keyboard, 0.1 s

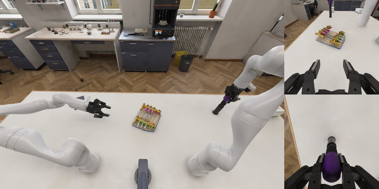R 653 635 541, 0 100 0, -3 0 -100, 35. L -260 685 464, 87 49 6, 6 0 -100, 60. Camera 826, 0 73 68, 100 0 0

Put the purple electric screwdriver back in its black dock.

R> z27
